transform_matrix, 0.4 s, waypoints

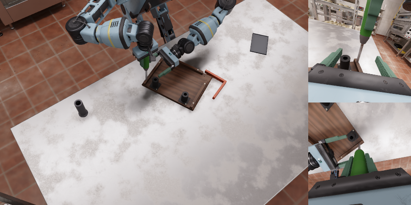R 423 -351 948, -3 1 -100, 2 -100 -1, 33. L 426 -304 868, 2 -98 -18, -100 -2 0, 100. Base. Camera 1085 -767 1961, -39 28 -88, 57 82 1
right matrix: 0.999 0.018 -0.029 0.423 0.018 -1.000 0.006 -0.351 -0.029 -0.007 -1.000 0.948; gripper: 0.033
left matrix: 0.001 -1.000 0.016 0.426 -0.176 -0.015 -0.984 -0.304 0.984 -0.002 -0.176 0.868; gripper: 0.100
base: 0.000 0.000 0.000

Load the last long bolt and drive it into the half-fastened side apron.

right matrix: 0.999 0.017 -0.033 0.422 0.018 -1.000 0.007 -0.351 -0.033 -0.008 -0.999 0.945; gripper: 0.000
left matrix: 0.001 -1.000 0.016 0.427 -0.176 -0.016 -0.984 -0.304 0.984 -0.002 -0.176 0.867
